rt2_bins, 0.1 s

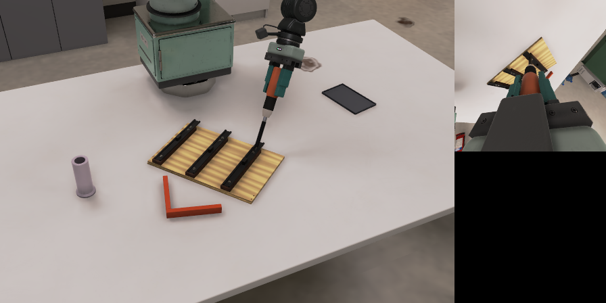R 380 111 158, 33 -43 -84, 94 21 26, 35. Camera 1382 -507 884, -70 34 -63, 42 91 2

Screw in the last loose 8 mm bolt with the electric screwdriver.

0 132 122 131 139 136 128 255
